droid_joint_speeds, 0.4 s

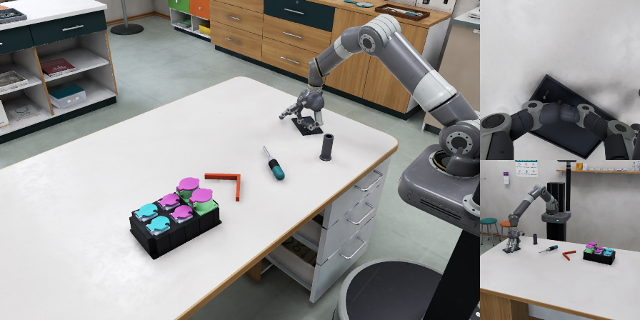R joints -2 51 -25 85 17 55 -48, 691 -149 20, 8 4 -100, 100 -4 8, 0, tips 0 -11 157, 30 114 165, 0 6 160, -30 117 164. Torso joints 680. Base. Camera -129 1197 915, 55 -61 -57, -74 -67 1

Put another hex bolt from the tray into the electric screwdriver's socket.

[-0.04, -0.17, 0.20, 0.18, 0.05, -0.29, -0.27, 1.00, 0.000, 0.000, 0.000, 0.000, -0.020, 0.014, 0.000, 0.000, 0.000, 0.000, -0.013, 0.008, 0.000, 0.000, 0.000, 0.000]
